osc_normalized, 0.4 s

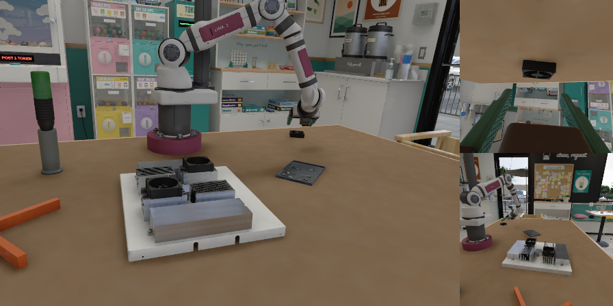R 16 476 62, -74 44 -50, -51 -86 0, 69. Camera 949 -277 298, -85 43 -30, 43 90 5

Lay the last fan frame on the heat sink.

[-0.127, 0.079, -0.158, 0.000, 0.001, -0.021, -0.72]
